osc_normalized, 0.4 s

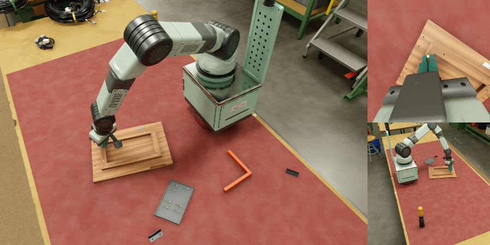R 502 -76 814, 13 -27 -95, -90 -43 0, 6. Camera 552 655 1690, -33 -57 -76, -86 51 -1

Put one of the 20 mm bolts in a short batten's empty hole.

[0.000, 0.001, -0.018, 0.000, 0.000, 0.000, 1.00]
